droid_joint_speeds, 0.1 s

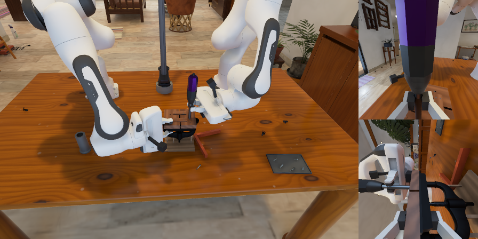R joints 1 41 20 116 81 80 -64, 496 15 133, -35 94 0, 0 0 -100, 34. L joints -28 16 37 149 110 77 14, 473 103 207, 25 -97 4, -97 -25 2, 10. Camera 1118 3 669, -78 6 -63, 7 100 1

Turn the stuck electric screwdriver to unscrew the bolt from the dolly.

[0.00, 0.00, 0.00, 0.00, 0.00, 0.00, 0.00, 1.00, 0.05, -0.27, 0.15, 0.29, 0.83, -0.08, -0.21, 1.00]
